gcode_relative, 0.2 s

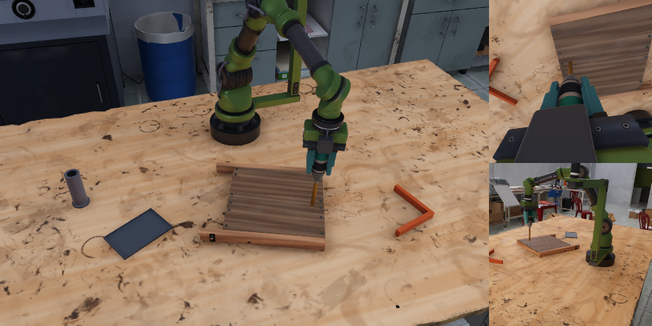R 449 79 178, -1 -2 -100, -40 -92 2, 35. Camera 1163 -335 857, -74 23 -64, 30 95 0

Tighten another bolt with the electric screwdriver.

G91 G1 X6.8 Y14.4 Z0.8 A0.9 B0.0 C0.0 S0.7
